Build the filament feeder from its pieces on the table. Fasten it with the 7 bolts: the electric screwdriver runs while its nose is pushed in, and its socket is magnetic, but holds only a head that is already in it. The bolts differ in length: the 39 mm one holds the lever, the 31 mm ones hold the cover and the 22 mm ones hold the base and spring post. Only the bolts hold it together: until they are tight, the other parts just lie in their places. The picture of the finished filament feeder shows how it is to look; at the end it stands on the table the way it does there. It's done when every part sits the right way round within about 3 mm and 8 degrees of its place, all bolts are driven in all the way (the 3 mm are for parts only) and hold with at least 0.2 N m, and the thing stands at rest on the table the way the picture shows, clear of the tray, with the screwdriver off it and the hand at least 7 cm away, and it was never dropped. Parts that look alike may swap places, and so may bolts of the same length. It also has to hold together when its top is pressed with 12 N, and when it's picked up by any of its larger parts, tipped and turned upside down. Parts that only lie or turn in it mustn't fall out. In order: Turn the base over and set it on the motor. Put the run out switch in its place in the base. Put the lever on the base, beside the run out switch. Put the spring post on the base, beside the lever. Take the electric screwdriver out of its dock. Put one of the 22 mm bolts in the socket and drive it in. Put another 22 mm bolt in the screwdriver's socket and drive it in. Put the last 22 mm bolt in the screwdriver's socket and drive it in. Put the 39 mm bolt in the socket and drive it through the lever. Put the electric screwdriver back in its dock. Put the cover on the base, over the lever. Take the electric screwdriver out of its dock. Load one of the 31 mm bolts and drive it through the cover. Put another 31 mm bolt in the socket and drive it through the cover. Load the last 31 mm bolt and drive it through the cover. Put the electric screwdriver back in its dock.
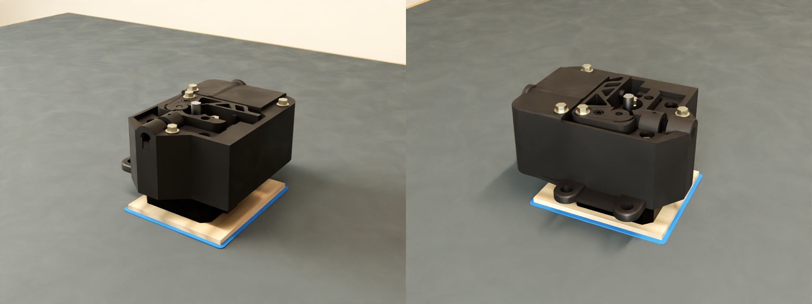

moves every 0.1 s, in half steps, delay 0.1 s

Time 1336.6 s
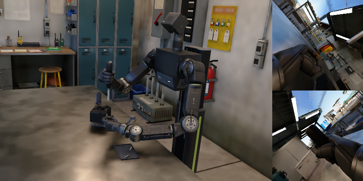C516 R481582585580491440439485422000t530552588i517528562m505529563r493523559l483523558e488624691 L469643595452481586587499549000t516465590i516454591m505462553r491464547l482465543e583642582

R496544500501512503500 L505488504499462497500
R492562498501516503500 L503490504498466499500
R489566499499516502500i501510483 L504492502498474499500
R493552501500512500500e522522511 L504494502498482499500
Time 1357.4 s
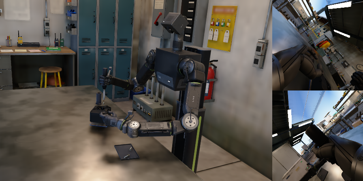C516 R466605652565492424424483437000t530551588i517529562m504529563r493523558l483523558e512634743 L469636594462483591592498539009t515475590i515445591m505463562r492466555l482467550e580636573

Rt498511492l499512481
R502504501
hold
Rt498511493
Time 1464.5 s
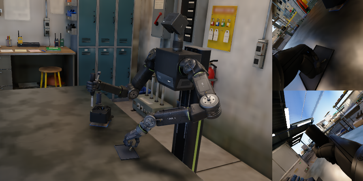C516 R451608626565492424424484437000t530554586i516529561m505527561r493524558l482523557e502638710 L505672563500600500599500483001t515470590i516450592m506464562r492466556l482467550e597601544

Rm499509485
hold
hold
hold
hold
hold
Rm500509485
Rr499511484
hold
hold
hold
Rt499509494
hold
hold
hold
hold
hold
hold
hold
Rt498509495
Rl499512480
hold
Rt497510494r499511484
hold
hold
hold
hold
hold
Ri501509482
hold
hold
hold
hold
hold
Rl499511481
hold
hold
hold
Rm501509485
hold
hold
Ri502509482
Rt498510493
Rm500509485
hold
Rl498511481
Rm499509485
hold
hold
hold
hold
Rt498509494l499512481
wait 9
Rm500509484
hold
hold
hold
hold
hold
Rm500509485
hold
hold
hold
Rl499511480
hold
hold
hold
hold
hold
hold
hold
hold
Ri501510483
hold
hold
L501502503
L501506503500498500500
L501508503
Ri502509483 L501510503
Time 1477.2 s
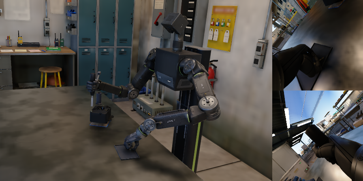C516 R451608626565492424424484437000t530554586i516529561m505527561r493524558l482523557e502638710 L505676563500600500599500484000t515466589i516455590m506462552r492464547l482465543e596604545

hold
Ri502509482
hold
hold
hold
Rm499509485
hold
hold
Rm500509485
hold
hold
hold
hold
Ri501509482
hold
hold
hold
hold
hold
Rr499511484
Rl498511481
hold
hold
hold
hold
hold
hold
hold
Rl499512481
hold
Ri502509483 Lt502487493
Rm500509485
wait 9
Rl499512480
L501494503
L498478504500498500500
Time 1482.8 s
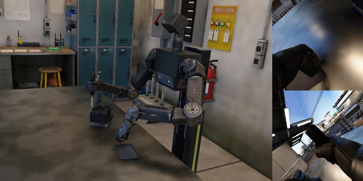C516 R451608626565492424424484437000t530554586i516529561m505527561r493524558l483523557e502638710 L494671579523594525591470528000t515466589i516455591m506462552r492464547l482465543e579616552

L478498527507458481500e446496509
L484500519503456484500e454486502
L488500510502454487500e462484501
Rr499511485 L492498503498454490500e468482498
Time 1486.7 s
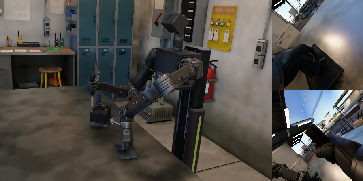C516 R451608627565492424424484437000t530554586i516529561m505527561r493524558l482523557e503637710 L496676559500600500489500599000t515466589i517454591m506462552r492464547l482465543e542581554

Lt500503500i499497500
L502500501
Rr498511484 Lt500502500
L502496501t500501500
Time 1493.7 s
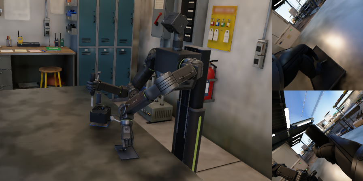C516 R451608626565492424424484437000t530554586i516529561m505527561r493524558l482523557e503638710 L496672559501600500489500599002t515471591i515449592m505464562r492466555l482468550e543579553

Rm500509485
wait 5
Ri501510483m499509485
hold
hold
hold
Rl499511480
hold
hold
hold
Rm500509485
hold
hold
L502498501503504499500t500499499i500501499
Rr498511484 L500498500507510495500t500495498i500505498m500500499r500500499l500499499
L500498500512518490500t500491496i501508496m500500497r500500497l500500498
Ri502509482 L498498499516526486500t501489495i502510495
L498498499520534483500t499503502i499497502m500500502r500500501l500500501
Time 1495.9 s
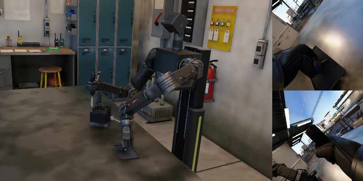C516 R451608627565492424424484437000t530554586i516529561m505527561r493524558l482523557e503638710 L496672559502600502493498600000t515469589i516452590m505464561r492466555l482467549e544579552

L497498496522536482500m500500502r500500502
L498498499523538480500e507488495
Re496502500 L498500499523538480500t500503501m500500501r500500501
L498500499523538480500
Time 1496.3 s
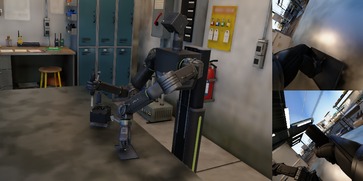C516 R451608626565492424424484437000t530554586i516529561m505527561r492524558l482523557e503637710 L496672559516598513513484598000t514469590i515451591m505464562r492466555l482467550e546577551

L496500498522538482500
L496498500522538482500e509512495
Rr499511485 L498500499523538480500
L497500501523538480500
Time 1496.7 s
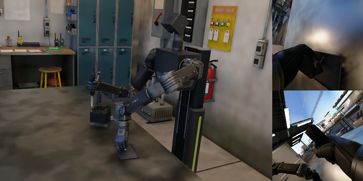C516 R450608626565492424424484437000t530554586i516529561m505527561r492524558l482523557e503638710 L495672559530593521531470590001t514471591i515451592m505464562r492466555l482467550e547577550

L497500501523538480500
L497500501523538480500
L497500501523538480500
L497500501522538482500
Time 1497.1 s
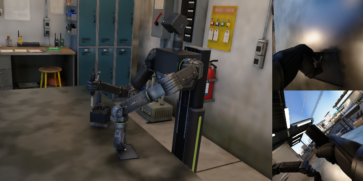C516 R451608626565492424424484437000t530554586i516529561m505527561r493524558l482523557e503638710 L495672559546585524545454576001t514471591i515451592m505464562r492466555l482467550e547579550

L497500501522538482500
L497500501523538480500
Rm500509486 L498500504523540480500
L498502504523540480500e470518525
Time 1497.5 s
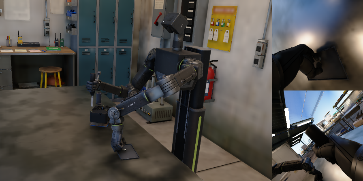C516 R451608626565492424424484437000t530554586i516529561m505527561r493524558l482523557e503638710 L495672559561576523554439558000t514471591i515452591m505464562r492466555l482467550e545582552

L498504504523540480500
L500504504523540480500i499497502
L500506504522540482500i499495502
Rr499511484 L502508505523540485500
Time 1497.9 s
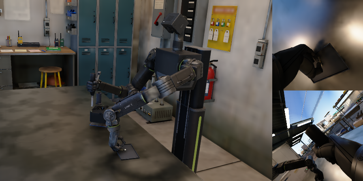C516 R451608627565492424424484437000t530554586i516529561m505527561r493524558l482523557e502638710 L495671559572567518557428539000t514471591i516454590m505464562r492466555l482467550e540585556

L503508508524542487500i499493503
L505510509523544489500i498491504
L505510509523546494500i498490504
L507510508522546495500i498489505
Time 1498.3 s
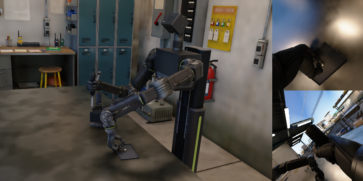C516 R451608627565492424424484437000t530554586i516529561m505527561r493524558l482523557e502638710 L494671559580560507559420513000t514471591i516456589m505464562r492466555l482467550e538588559

L507510508522544500500i498488505
L509510509523544502500i498487505e502506501
L509508509523544507500i498486505
L510508507522542511500i498485505
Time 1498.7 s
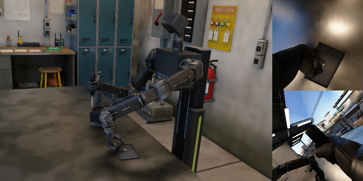C516 R451608627565492424424484437000t530554586i516529561m505527561r493524558l482523557e502638710 L494671559580560495560420491000t514471591i516455590m505464562r492466555l482467550e538589559

L510506507521542512500i498485504
L510506507522540515500
L508506506521540517500
L507504504520540519500
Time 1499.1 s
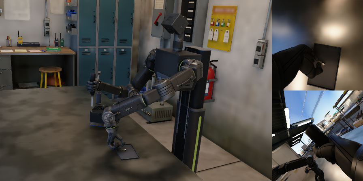C516 R451608627565492424424484437000t530554586i516529561m505527561r493524558l482523557e502639710 L495671559572568485561428466001t514471591i515450592m505464562r492466555l482467550e542588556

L505502503520538519500
L505500503522538519500i499495501
L506500501522538519500i499498501
L508498502522538519500i500501500
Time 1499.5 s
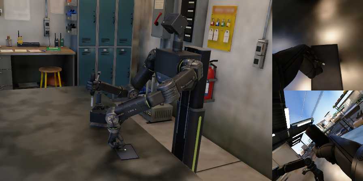C516 R450608626565492424424484437000t530554586i516529561m505527561r493524558l482523557e502639710 L495671559557579479558443442005t514471591i514442594m505464562r492466555l482467550e547589552

L506496501521538521500i500503499e520504490
L506496501521538521500i501507498
L506498501521538521500i501507498
Rm500509485 L506500501523538522500
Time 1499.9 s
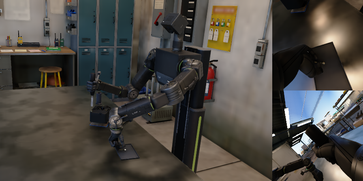C516 R451608626565492424424484437000t530554586i516529561m505527561r493524558l482523557e503638710 L495671559542588478548457423004t514471591i514445594m505464562r492466555l482467550e551590550

L504498500523538522500
L503496499523538522500
L504496500521538521500
L504498500521538521500
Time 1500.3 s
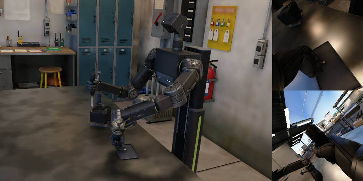C516 R451608626565492424424484437000t530554586i516529561m505527561r493524558l482523557e503638710 L495672559526595482534474410001t514471591i515450592m505464562r492466555l482467550e555592548

Rl499512481 L504498500521538521500
L505498498522536519500
L505498498522536519500
L505498498520532519500
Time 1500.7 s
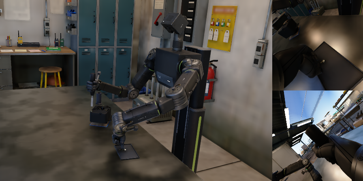C516 R451608626565492424424484437000t530554586i516529561m505527561r493524558l483523557e503638710 L495672559511599490515488402001t514471591i515450592m505464562r492466555l482467550e557595548

Ri502510483 L504498500516528517500
L504498502510518512500
hold
L501498503502504501500
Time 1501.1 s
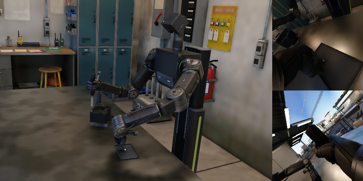C516 R451608626565492424424484437000t530554586i516529561m505527561r493524558l483523557e503638710 L495672558500600499499499400001t514471591i515450592m505464562r492466555l482467550e557597549

hold
hold
hold
hold
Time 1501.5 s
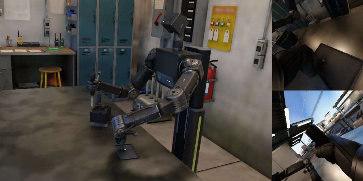C516 R451608626565492424424484437000t530554586i516529561m505527561r493524558l482523557e503638710 L495672559500600500497500400001t514471591i515450592m505464562r492466555l482467550e557597549

hold
hold
Rl498511481
hold
hold
hold
hold
hold
hold
Rl499512481
hold
hold
hold
Ri501509483
hold
hold
hold
hold
hold
hold
Rm499509485
hold
hold
hold
hold
Rm500509485
hold
hold
Ri502509482
hold
hold
hold
hold
Rl499511480
hold
hold
Rm500509485
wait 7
L503502504
Rr499511485 L501506503500498500500
L501510503
L501510503
L501512503
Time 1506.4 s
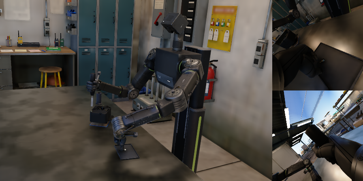C516 R451608626565492424424484437000t530554586i516529561m505527561r493524558l482523557e503638710 L495673559500600500498500400001t514471591i515450592m505464562r492466555l482467550e556598550

L504512502e491502505
L504512502
L502508501
L501506503
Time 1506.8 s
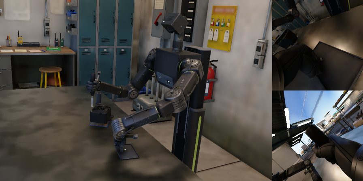C516 R451608626565492424424484437000t530554586i516529561m505527561r493524558l482523557e503638710 L495675559500600500498500400001t514471591i515450592m505464562r492466555l482467550e556598550

hold
L501504503i500501500
hold
L502498501t500500499i500501499
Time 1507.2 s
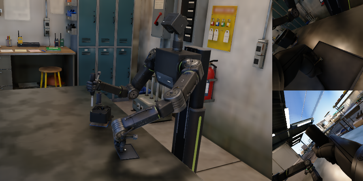C516 R451608627565492424424484437000t530554586i516529561m505527561r493524558l482523557e502638710 L495676559500600500498500400001t514471590i515451591m505464562r492466555l482467550e555599551

Lt501496498i501505498m500500498r500500499l500500499
Lt501492496i501508496m500500497r500500497l500500498
Lt501491496i501508496l501500498
Lt501492496i501508496m500500497l501500498
